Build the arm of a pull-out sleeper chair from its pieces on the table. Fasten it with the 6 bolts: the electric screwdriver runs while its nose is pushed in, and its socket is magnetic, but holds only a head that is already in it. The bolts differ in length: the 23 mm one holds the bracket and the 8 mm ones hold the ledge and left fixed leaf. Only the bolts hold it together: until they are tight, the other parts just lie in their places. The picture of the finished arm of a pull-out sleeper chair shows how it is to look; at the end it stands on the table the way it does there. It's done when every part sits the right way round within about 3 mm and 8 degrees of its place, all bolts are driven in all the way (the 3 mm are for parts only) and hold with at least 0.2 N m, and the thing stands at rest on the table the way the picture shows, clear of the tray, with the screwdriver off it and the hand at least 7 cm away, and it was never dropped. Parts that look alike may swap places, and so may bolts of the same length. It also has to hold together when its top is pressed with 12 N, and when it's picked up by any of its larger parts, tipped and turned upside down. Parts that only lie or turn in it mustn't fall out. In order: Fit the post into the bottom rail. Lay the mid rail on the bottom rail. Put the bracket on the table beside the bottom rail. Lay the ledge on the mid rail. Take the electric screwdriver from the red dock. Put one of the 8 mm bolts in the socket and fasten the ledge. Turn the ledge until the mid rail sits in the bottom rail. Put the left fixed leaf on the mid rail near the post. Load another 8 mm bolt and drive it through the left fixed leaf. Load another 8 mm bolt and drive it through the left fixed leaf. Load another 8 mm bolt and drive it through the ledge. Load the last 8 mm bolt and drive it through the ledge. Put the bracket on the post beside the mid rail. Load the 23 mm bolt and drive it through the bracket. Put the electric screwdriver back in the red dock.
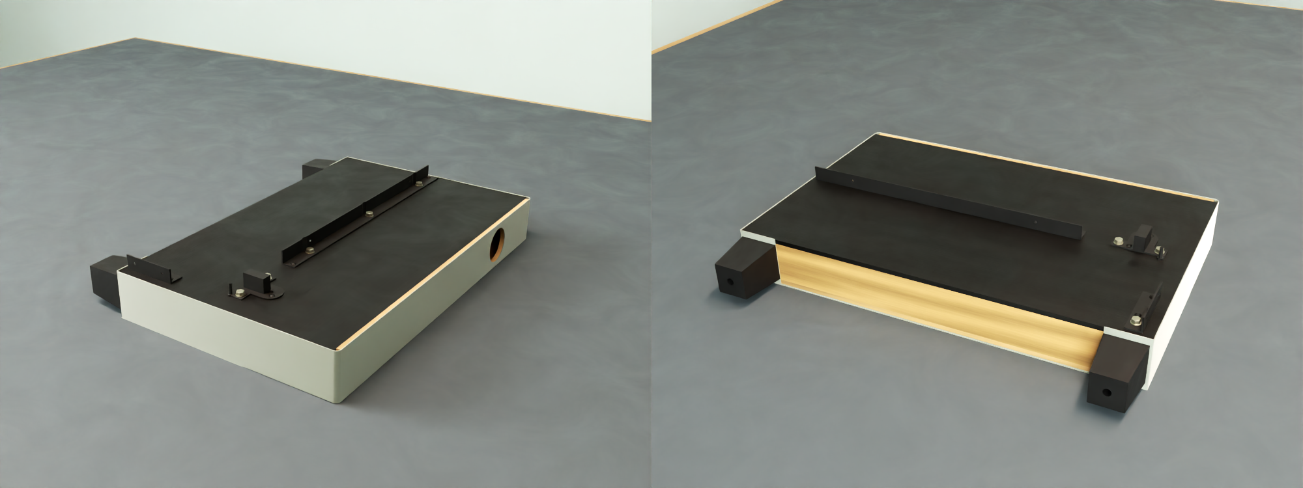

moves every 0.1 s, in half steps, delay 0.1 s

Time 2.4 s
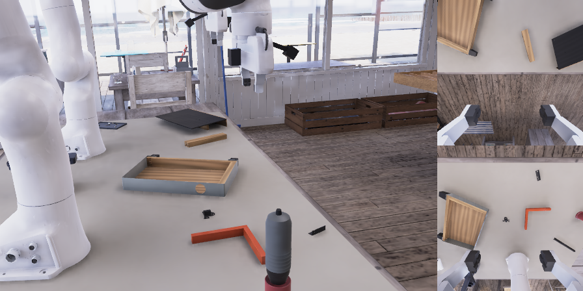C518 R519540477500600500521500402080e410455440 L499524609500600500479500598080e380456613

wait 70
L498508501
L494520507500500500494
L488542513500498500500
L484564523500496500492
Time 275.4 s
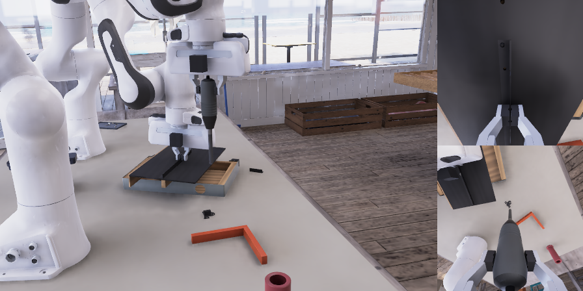C518 R494543480500600500589500455037e391458427 L470602532496600500596504472000e398472574

hold
hold
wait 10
L500496500
L500488500
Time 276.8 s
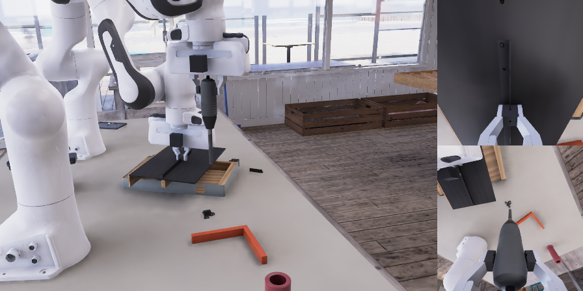C518 R494543480500600500589500455037e391458427 L470602532496600500596504472000e398472574

L500478500500496500500
L502468501501488498500
L501466502501476498500
L501476504500458500500
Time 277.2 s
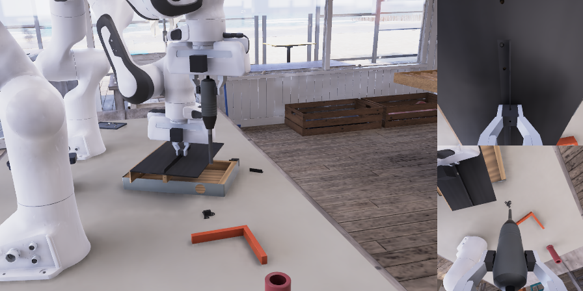C518 R494543480500600500589500455037e391458427 L470597532496600500597503478000e397470576

L502490507502444501500
L502494509502438499500
L500494506502438499500
L502494507501438498500e487498494
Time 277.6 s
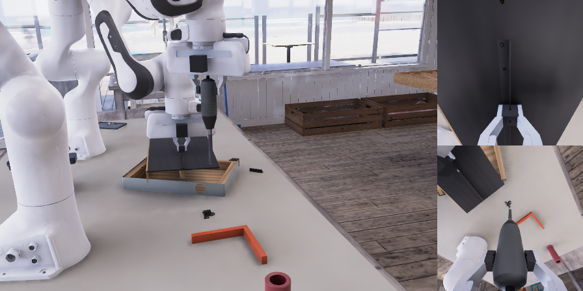C518 R494543480500600500589500455037e391458427 L471595534497600500598503519000e395468577

L502494509502440501500
L502494509502440501500
L504494507502438499500
L500496506502438499500
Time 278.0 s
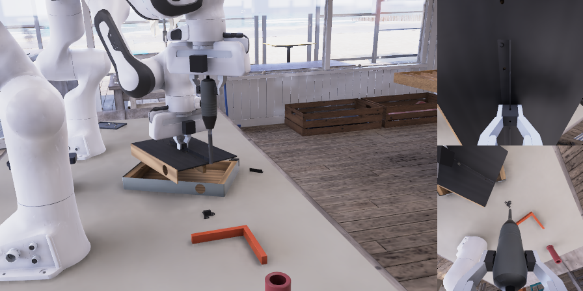C518 R494543480500600500589500455037e391458427 L471594535498600499579502561000e393468577

L502496509502440499500e488500493
L502494509500440500500
L502496507500444500500
L502502507502456501500
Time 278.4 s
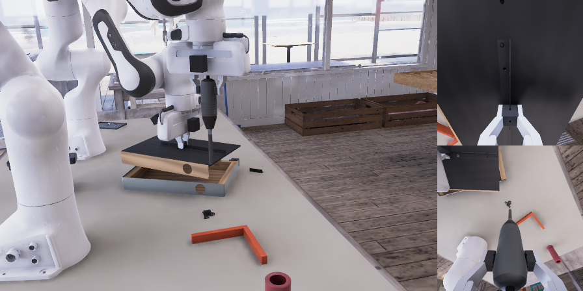C518 R494543480500600500589500455037e391458427 L471593537499600499543501590000e390468575

L499512504502470501500
L499518502500484500500
L500522500
L502516501
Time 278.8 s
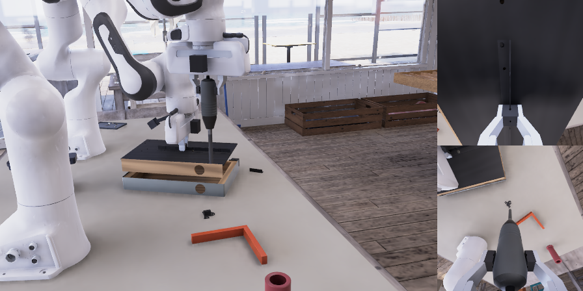C518 R494543480500600500589500455037e391458427 L471596538499600500524500597000e390469573

L500510500
hold
hold
hold
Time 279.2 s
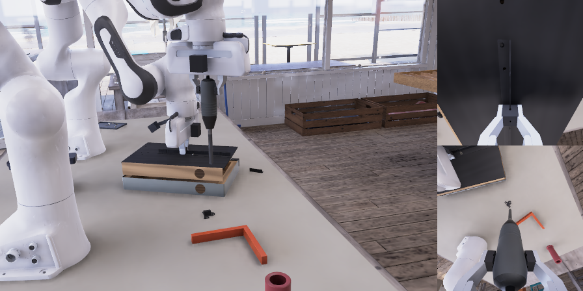C518 R494543480500600500589500455037e391458427 L472598538499600500525500597000e391471571

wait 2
L500500500
L500502500
L502504501
L502506501
L500506500
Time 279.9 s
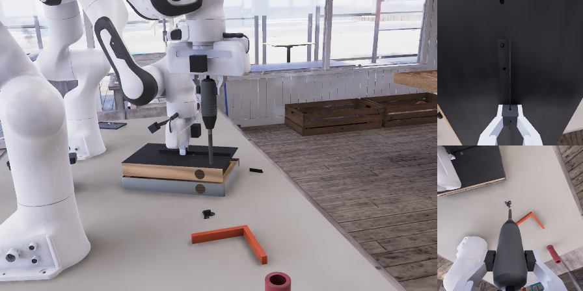C518 R494543480500600500589500455037e391458427 L472599538499600500525500597000e391471571

L500506500
L500506500
L500506500
hold
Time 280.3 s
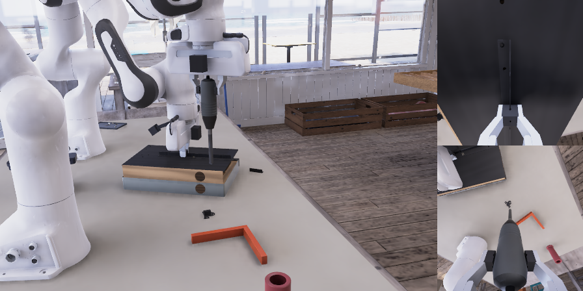C518 R494543480500600500589500455037e391458427 L472601538499600500525500597000e392472570

L499500496
hold
L498498493
L497500495501500498500
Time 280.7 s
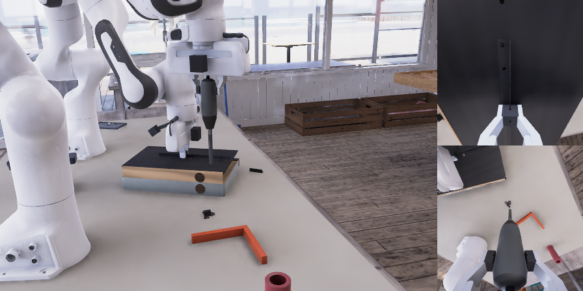C518 R494543480500600500589500455037e391458427 L472601537499600500525500597000e392472570

L497502495e492504492
L499502496499500498500
L499502496
L499504498499500498500
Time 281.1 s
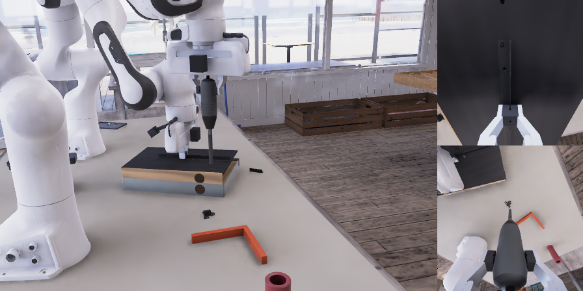C518 R494543480500600500589500455037e391458427 L471602536500600500525500597000e391473568

L498504499499500496500
L496504499
L494504498
L492504498
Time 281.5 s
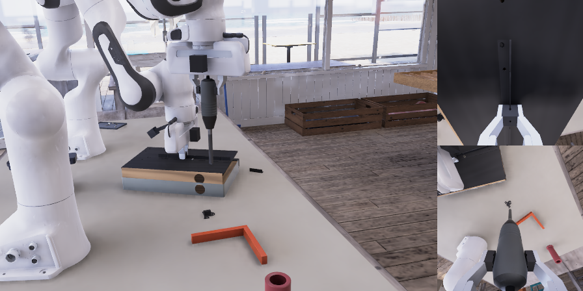C518 R494543480500600500589500455037e391458427 L471602536501600500525500597000e391473568

L490502499
L492502500
L494502500500498500500
L496504499501498502500
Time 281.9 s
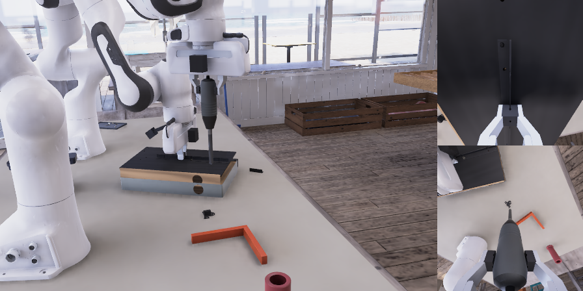C518 R494543480500600500589500455037e391458427 L470602536502600500525500597000e391473568

L496506499501500504500
L498506499
L500506500
L498506499500498500500
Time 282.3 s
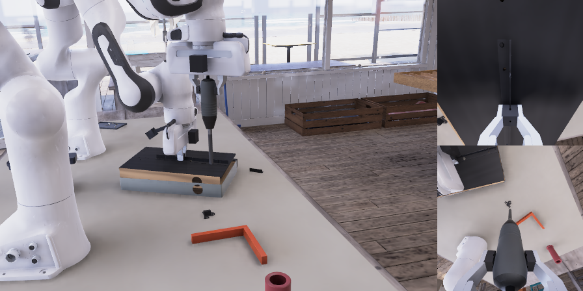C518 R494543480500600500589500455037e391458427 L470603536499600500525500597000e391473568

hold
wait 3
L498502499
L500504500502500499500
L500508500505500497500
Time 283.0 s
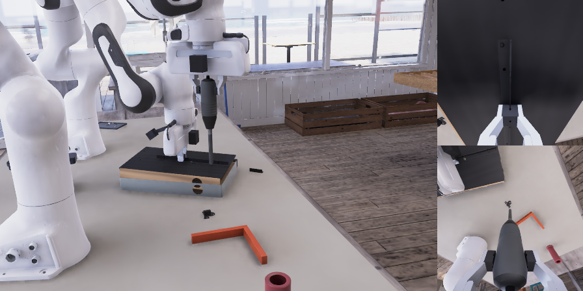C518 R494543480500600500589500455037e391458427 L470604536499600501525500597000e391474567

L500510500
L499512502
L499512502
L499514502
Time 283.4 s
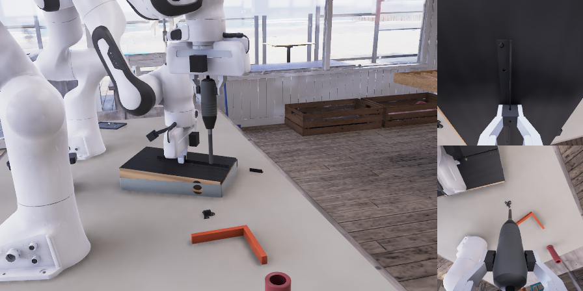C518 R494543480500600500589500455037e391458427 L470605536499600503525498597000e392475566

L499514502
L498514501
L499500502
hold
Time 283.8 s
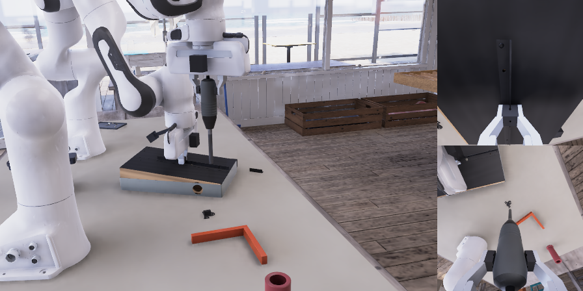C518 R494543480500600500589500455037e391458427 L470606536499600503525498597000e392475566

hold
L500500500500500500500
hold
hold
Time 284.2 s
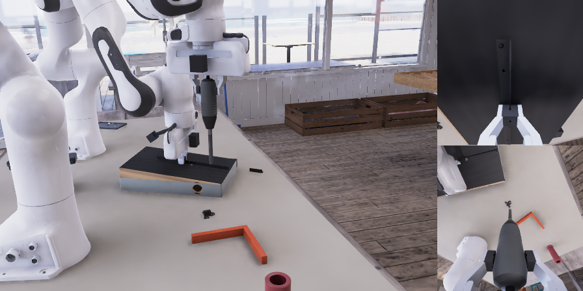C518 R494543480500600500589500455037e391458427 L470606536499600503525498597000e392475566

hold
L499498502
L499498502498498499500
L499496502501498498500
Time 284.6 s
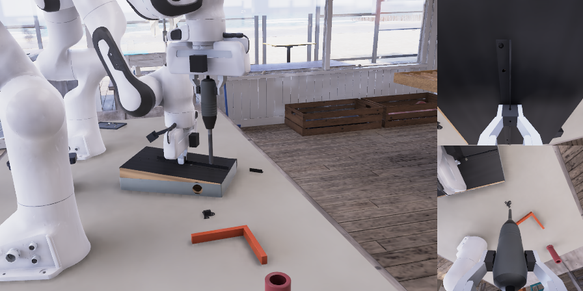C518 R494543480500600500589500455037e391458427 L470606536499600503525498597000e392475566

L500496500502500499500
L501496498505500497500
hold
L501496498502500499500
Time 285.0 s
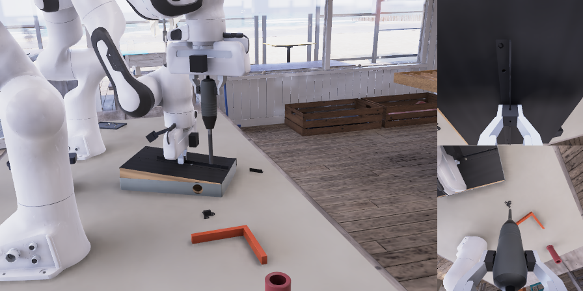C518 R494543480500600500589500455037e391458427 L470605536500600505525495597000e391475565

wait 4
L500498500
L501500498
L501504498
L501508498
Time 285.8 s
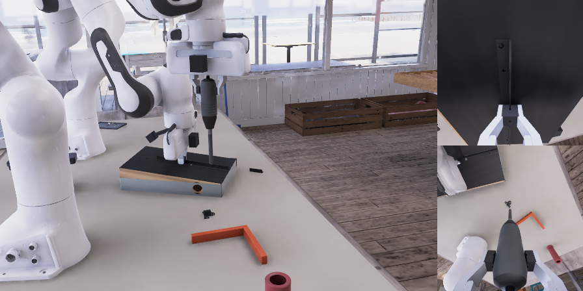C518 R494543480500600500589500455037e391458427 L470606536500600505525495597000e391475565

L500500500500500500500
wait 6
L500500500498500499500
L500498500494500500500
L502496501494500500500
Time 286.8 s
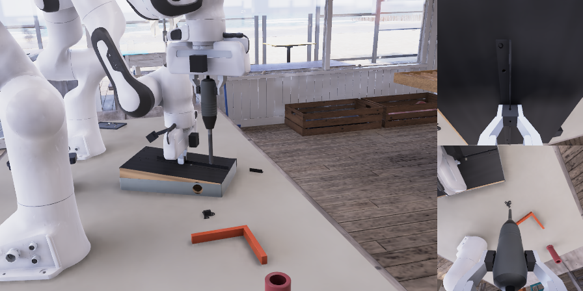C518 R494543480500600500589500455037e391458427 L470606536499600504525497597000e391475565

hold
hold
hold
L500496500
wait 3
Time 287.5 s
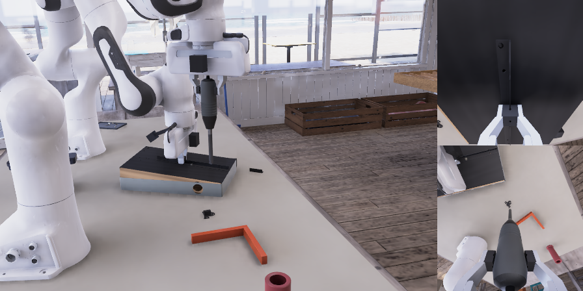C518 R494543480500600500589500455037e391458427 L470606536499600502525499597000e392475566

hold
hold
L500498500
L500502500
L500504500
L500500500500500500500
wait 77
L500498500
L500496500498500499500
L500494500
L500492500499500498500
L500490500497500495500
L498488499497500495500
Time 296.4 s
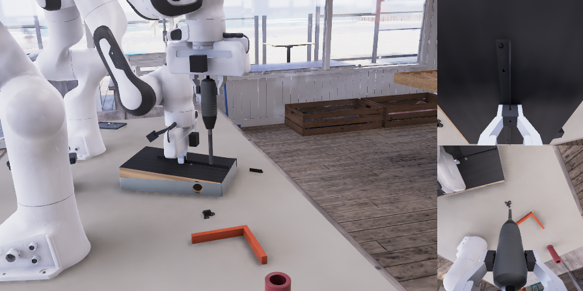C518 R494543480500600500589500455037e391458427 L470605537500600501525499597000e392474567

L498488499497502495500
L500490500498502493500
L502490501
L502488501499500496500
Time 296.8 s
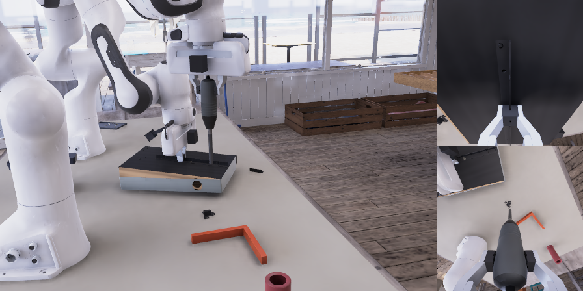C518 R494543480500600500589500455037e391458427 L470604536503600499525500597000e391473568

L500488500498500493500
L500490500
L502492499499500498500
L502494499499500498500
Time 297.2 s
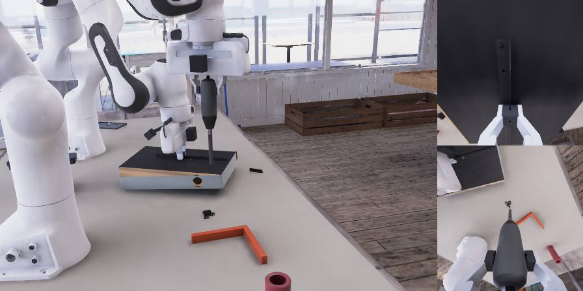C518 R494543480500600500589500455037e391458427 L470602537507600498525500597000e390472570

hold
L502496501
hold
L502496501
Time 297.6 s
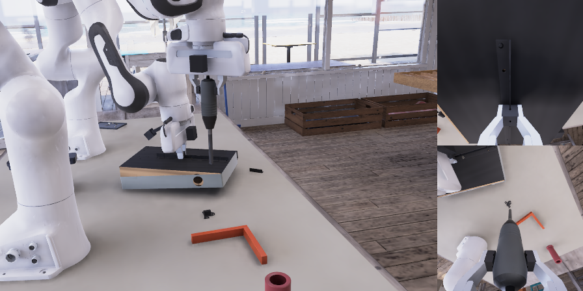C518 R494543480500600500589500455037e391458427 L470601536508600498525500597000e390471570

hold
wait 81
L500498500500500500500
L502500499501500502500
L502502499
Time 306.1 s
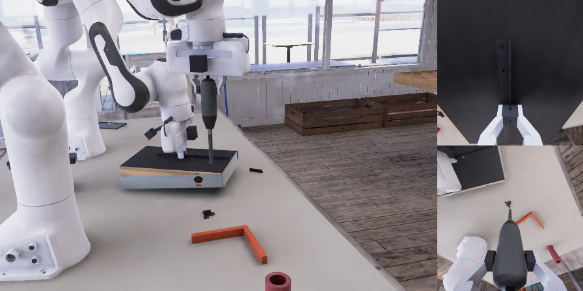C518 R494543480500600500589500455037e391458427 L470601536508600498525500597000e390471570

L504502499501500504500
L504502499
L504504499501500504500
L502504501501500504500
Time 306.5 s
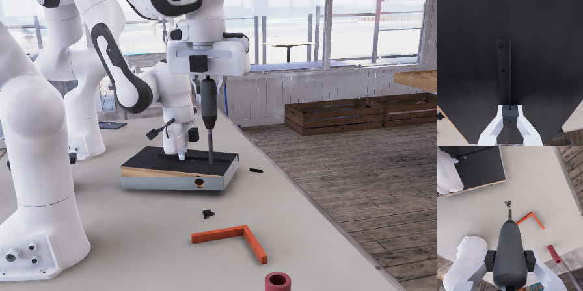C518 R494543480500600500589500455037e391458427 L471603536505600499525500597000e391473569

L504504501501500504500
L502502499501500504500
L502502499
L502502499499500502500
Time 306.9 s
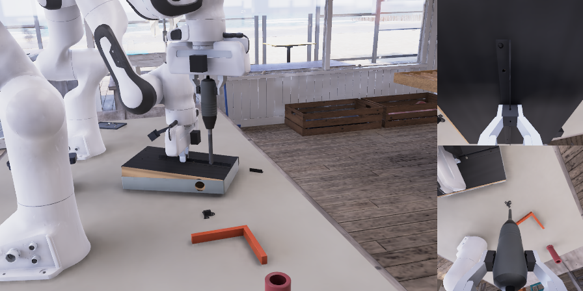C518 R494543480500600500589500455037e391458427 L472604536501600500525500597000e393474567

L502500499499500502500
L502500501499500502500
L500498500
hold
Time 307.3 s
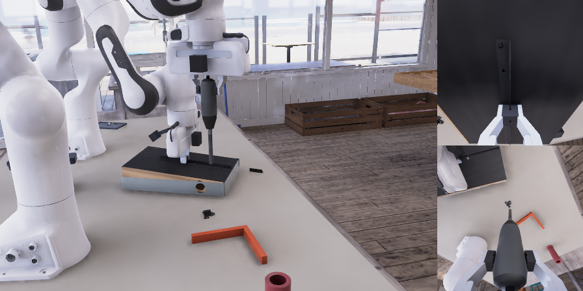C518 R494543480500600500589500455037e391458427 L472605536499600500525500597000e394475567

L500496500498502499500
L500498500498500501500
hold
L500498500500500500500
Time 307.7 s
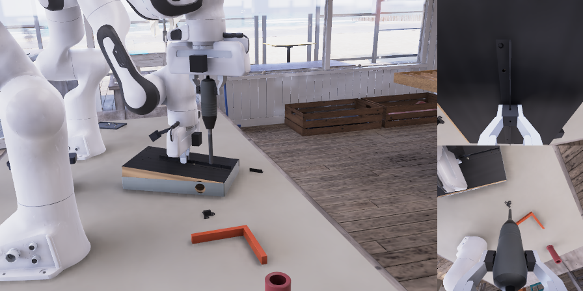C518 R494543480500600500589500455037e391458427 L472605536498600499525502597000e394475567

L500496500502500499500
L500496500504500499500
hold
hold
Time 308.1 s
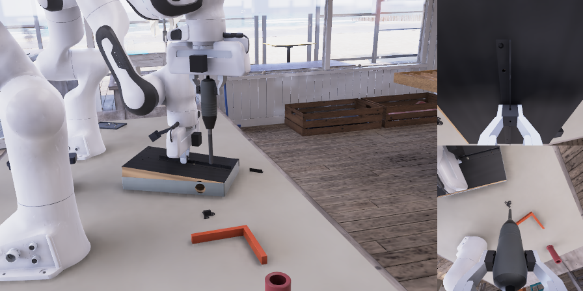C518 R494543480500600500589500455037e391458427 L472605536499600501525499597000e394475567

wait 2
L500496500498500499500
L500496500496500499500
L502496501496500501500
hold
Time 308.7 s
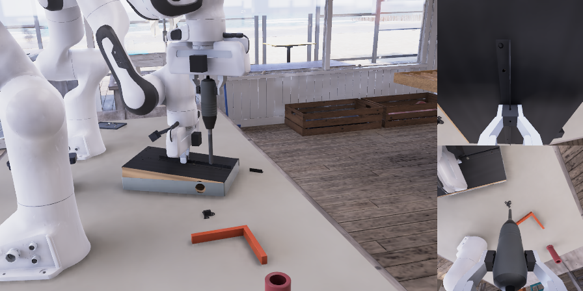C518 R494543480500600500589500455037e391458427 L472605536499600500525500597000e394475567

L502496501498500499500
L500496500501500498500
L500496500503500497500
hold
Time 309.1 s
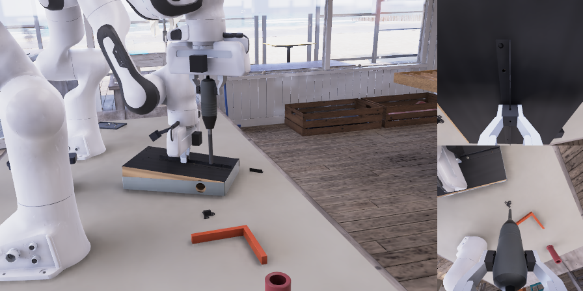C518 R494543480500600500589500455037e391458427 L472605536499600499525501597000e394474567

L500496500502500499500
L500496500502500499500
hold
L500496500498502499500
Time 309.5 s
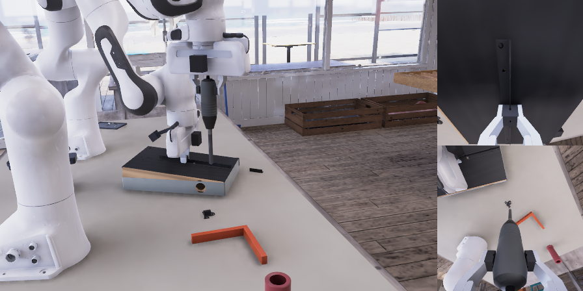C518 R494543480500600500589500455037e391458427 L472605536500600501525499597000e393475567

L500496500496500499500
L500494500496500499500
L500496500496500499500
hold
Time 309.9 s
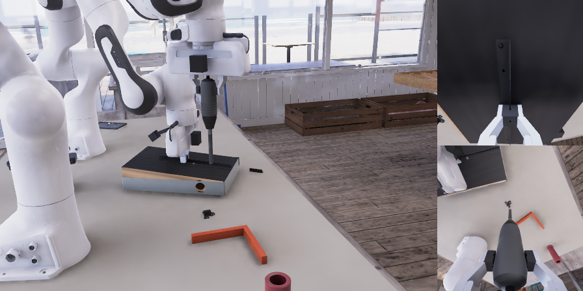C518 R494543480500600500589500455037e391458427 L472604536501600499525501597000e393474567

L500496500
L500496500501502498500
L500496500
L500496500502500499500
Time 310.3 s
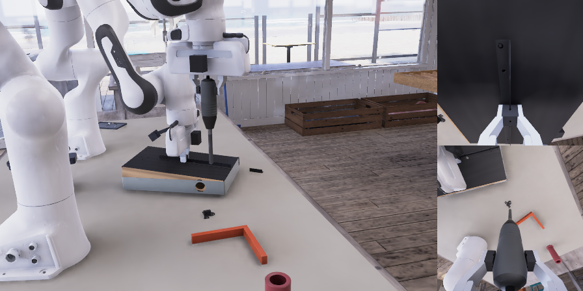C518 R494543480500600500589500455037e391458427 L472604536501600499525501597000e393474568

L500496500503500497500
hold
L500496500
L500496500498500499500
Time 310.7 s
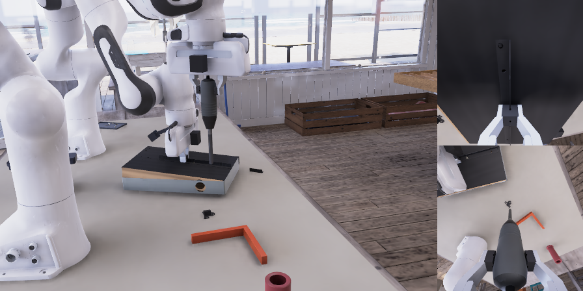C518 R494543480500600500589500455037e391458427 L472604536502600501525499597000e393474567

L500496500
hold
L500496500498500499500
hold
hold
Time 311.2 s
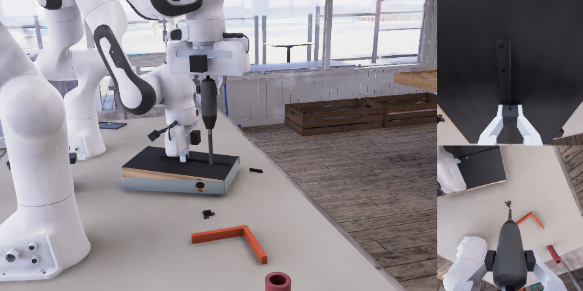C518 R494543480500600500589500455037e391458427 L472604536502600500525500597000e393474568

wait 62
L502498501499500502500
L502500501
L502502499501500502500
hold
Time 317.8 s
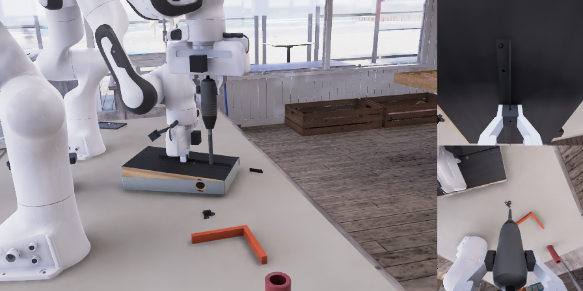C518 R494543480500600500589500455037e391458427 L472604536501600499525500597000e393474568

L502500499499500502500
L502500501
hold
L500500500500500500500
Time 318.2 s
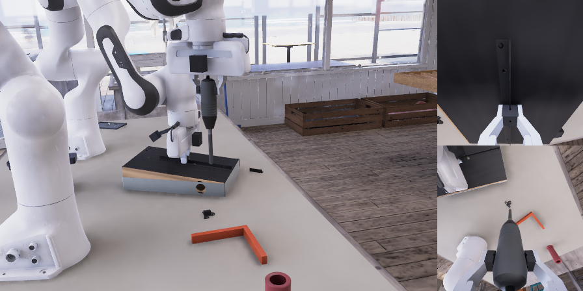C518 R494543480500600500589500455037e391458427 L472605536499600500525500597000e394475567

L502500501
L502500501
L502500501
L502502501
L502504499499500498500
hold
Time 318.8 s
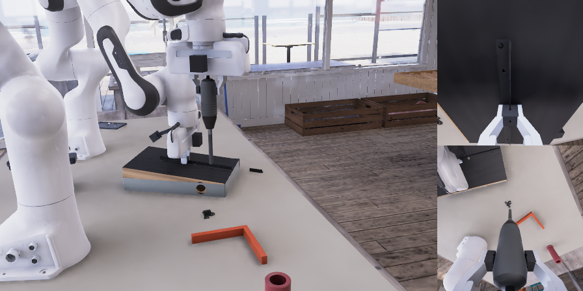C518 R494543480500600500589500455037e391458427 L472605536499600500525500597000e394475567

L504506499
hold
L504508499
hold
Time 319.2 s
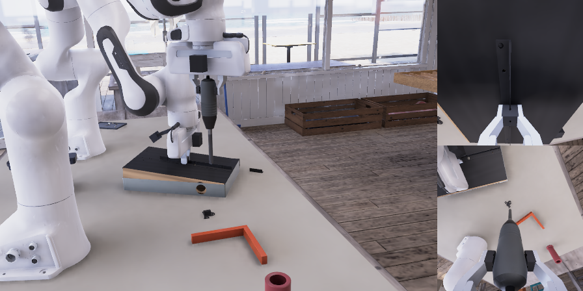C518 R494543480500600500589500455037e391458427 L472606536500600500525500597000e394475567

L504510499
L504512499499502498500
L500500500500500500500
L502500501500500500500
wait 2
